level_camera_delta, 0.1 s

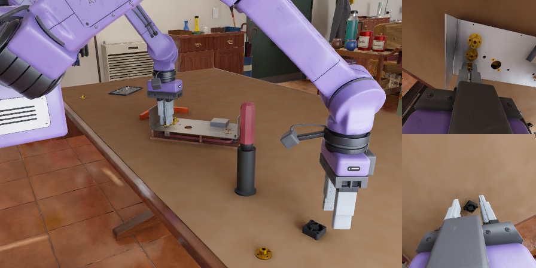R 229 351 538, 0 100 0, -5 0 -100, 46. L -112 342 1041, -1 100 0, 94 0 -33, 10. Base. Camera 1155, -1 35 94, 100 2 0

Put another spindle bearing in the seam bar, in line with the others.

R500500500 L500507499500500500490
